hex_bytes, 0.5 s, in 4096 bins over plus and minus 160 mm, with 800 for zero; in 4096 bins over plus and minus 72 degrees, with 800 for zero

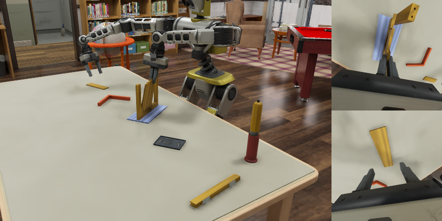R -431 528 1838, 34 91 -25, 58 0 82, 71. L -61 443 1421, -16 99 2, -91 -16 39, 5. Base. Camera 613, 0 39 92, 100 0 0

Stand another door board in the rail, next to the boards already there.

80080080080080080059A8057FD8028057F6800AC7800800800
